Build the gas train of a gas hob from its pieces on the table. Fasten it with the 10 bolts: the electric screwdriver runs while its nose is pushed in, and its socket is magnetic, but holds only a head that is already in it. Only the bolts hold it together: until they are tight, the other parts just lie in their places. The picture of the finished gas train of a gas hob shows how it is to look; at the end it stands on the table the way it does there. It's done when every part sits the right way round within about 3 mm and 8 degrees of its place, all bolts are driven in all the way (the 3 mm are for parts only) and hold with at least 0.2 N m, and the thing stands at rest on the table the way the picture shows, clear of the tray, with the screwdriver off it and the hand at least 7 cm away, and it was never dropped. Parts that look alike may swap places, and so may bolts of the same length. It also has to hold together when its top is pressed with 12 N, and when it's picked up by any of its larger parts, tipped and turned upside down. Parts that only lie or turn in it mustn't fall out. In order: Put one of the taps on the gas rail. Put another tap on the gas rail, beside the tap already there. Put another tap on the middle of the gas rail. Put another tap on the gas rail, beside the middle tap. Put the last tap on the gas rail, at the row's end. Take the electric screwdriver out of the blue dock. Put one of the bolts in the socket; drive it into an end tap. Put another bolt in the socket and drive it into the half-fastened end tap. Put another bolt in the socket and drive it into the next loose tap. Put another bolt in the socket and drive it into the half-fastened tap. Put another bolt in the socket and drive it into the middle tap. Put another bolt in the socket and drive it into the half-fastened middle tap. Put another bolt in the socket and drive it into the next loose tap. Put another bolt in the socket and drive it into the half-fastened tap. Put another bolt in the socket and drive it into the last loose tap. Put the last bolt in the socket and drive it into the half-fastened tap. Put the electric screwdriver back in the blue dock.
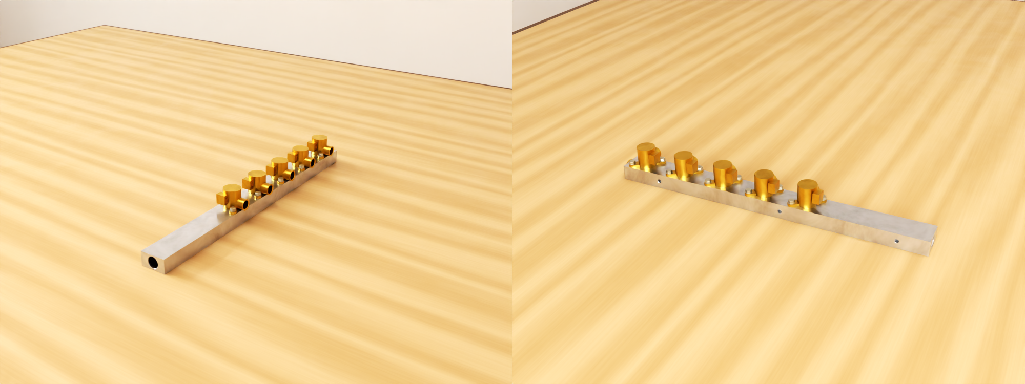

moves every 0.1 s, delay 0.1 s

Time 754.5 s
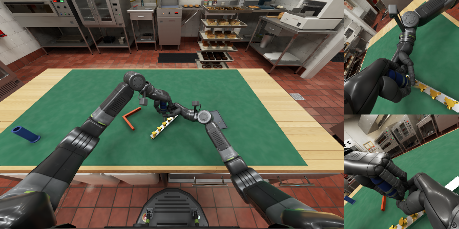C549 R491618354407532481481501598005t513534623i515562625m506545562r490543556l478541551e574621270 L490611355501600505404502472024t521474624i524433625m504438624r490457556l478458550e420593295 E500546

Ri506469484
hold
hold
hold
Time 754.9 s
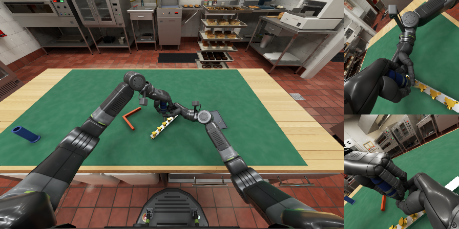C549 R491618354407532481481501598005t514533624i516562625m506545562r490543556l478541551e574621270 L490611355501600505404502473024t520474624i524434625m504437624r490457556l478458550e420592295 E500546

hold
hold
hold
hold
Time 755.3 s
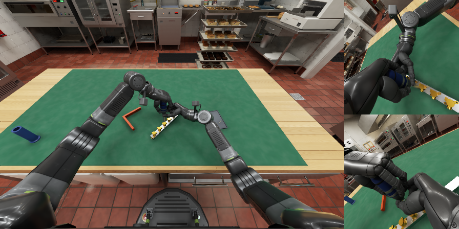C549 R491618354407532481481501598005t514533624i516562625m506545562r490543556l478541551e574621270 L490611355501600505404502473024t520474624i524434625m504437624r490457556l478458550e420592295 E500546

hold
hold
Rt508531486
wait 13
Rt508531486
hold
hold
Ri506469485
hold
hold
hold
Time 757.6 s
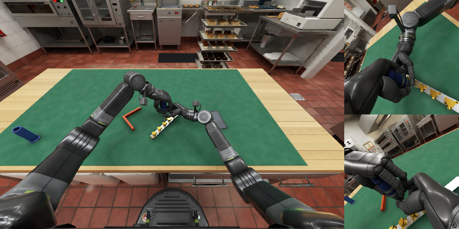C549 R491618354407532482481501598005t514533624i515562625m506545562r490543556l478541551e574621270 L490611355501600504404502473024t520474624i524434625m504437624r490457556l478458550e420592295 E500546

hold
hold
hold
Rt509531486
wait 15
L500507498
L500500498
L500497498m501513494
R502498499 L500498498
R502499499500500500500 Lt500466487
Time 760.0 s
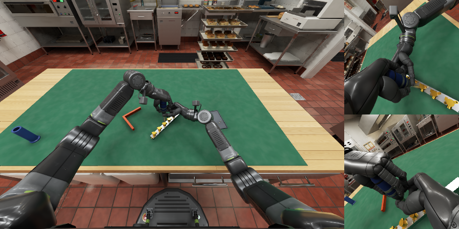C549 R491617354407531482481501598005t515533624i515561625m506545562r490543556l478541551e574621270 L490610355500600504404501473024t519474624i524434625m505436625r490457556l478458550e420592295 E500546

hold
Rt504518494i503482493
Rt500502500i500498500 Lt501466487
Rt500499500i500501500
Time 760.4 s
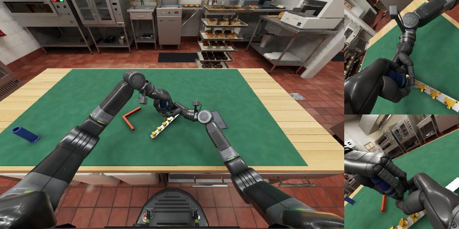C549 R491617353407531482481500598006t515532624i515562625m506545562r490543556l478541551e574621269 L490610355500600504404501473024t519474624i524434625m505436625r490457556l478458550e420592295 E500546

R501500499t501499500i500502500
Rt501499499i500502499
Rt501499499
Rt501492500i500507500m500500502r500499502l500499502
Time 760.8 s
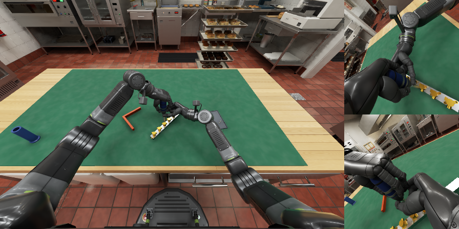C549 R491617354407531482481501598011t515529624i515564625m506545562r490543556l478541551e574621269 L490610355500600504404502473024t519474624i524434625m505436625r490457556l478458550e420592295 E500546

Rt501489500i500509500m500499507r500498506l500498505
Rt500491500m500499506r500498504l500499504
Rt500496500i500503500m500500506r500497504
Rt499500500m500500505r500498504l501499503
